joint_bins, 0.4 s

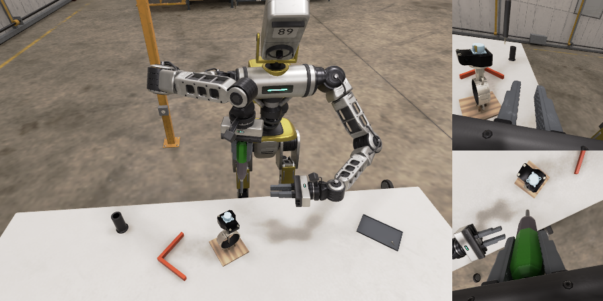R joints 124 39 -103 97 -63 95 71, 428 -165 409, 1 0 -100, -25 -97 0, 30. L joints 39 30 -59 89 -51 53 -90, 397 -45 200, -17 -98 -13, -98 18 -6, 21. Torso joints 456. Base. Camera 1019 -227 944, -76 2 -65, 5 100 -3

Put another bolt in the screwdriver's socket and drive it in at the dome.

120 134 120 89 115 135 114 2 146 162 125 127 101 156 111 41 128 128 128 128
